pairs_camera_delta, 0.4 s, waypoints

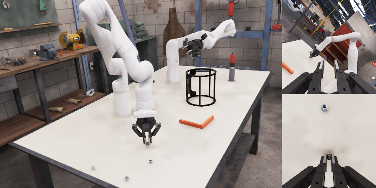R 28 198 1069, 8 94 34, -100 7 4, 10. L 255 -244 1331, -55 32 -77, -63 -76 14, 25. Camera 588, -8 -94 -34

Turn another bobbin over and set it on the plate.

R: position x=+17 y=-58 z=+14 rotation rx=+10.3 ry=+17.3 rz=+2.5 grip=-10
